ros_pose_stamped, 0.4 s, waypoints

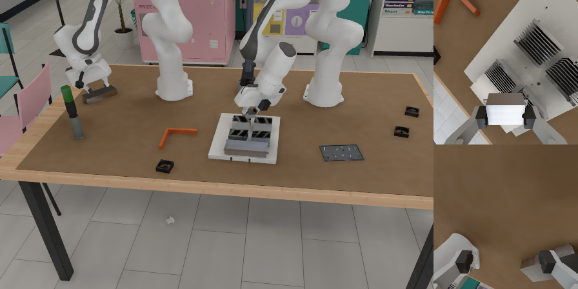R 261 -649 131, 1 38 -92, -6 -92 -38, 80. L 437 40 151, 0 -43 -90, -66 68 -33, 41. Camera 1746 107 939, -80 -12 -59, -13 99 -3
right_pose: {position: {x: 0.2607, y: -0.6491, z: 0.1312}, orientation: {x: -0.980, y: 0.031, z: 0.002, w: 0.195}}
right_gripper: {position: 0.0800}
left_pose: {position: {x: 0.4370, y: 0.0400, z: 0.1508}, orientation: {x: 0.341, y: -0.913, z: 0.208, w: 0.078}}
left_gripper: {position: 0.0405}

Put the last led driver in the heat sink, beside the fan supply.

right_pose: {position: {x: 0.1745, y: -0.6965, z: 0.1084}, orientation: {x: -0.970, y: 0.228, z: 0.015, w: 0.080}}
left_pose: {position: {x: 0.4181, y: 0.0421, z: 0.1296}, orientation: {x: 0.165, y: -0.980, z: 0.112, w: 0.019}}
left_gripper: {position: 0.0326}
